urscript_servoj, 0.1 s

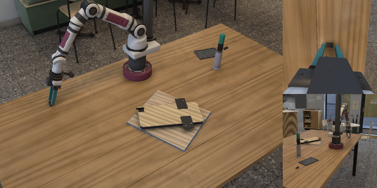R joints 92 49 95 -9 18 2, -21 -516 25, -3 -34 -94, -100 9 0, 33. Camera 1183 -754 1045, -63 42 -65, 55 83 0
servoj([1.6042, 0.8569, 1.6635, -0.1489, 0.3159, 0.0382])
rq_move(149)

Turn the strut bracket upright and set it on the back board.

servoj([1.6027, 0.8658, 1.6594, -0.1510, 0.3086, 0.0452])
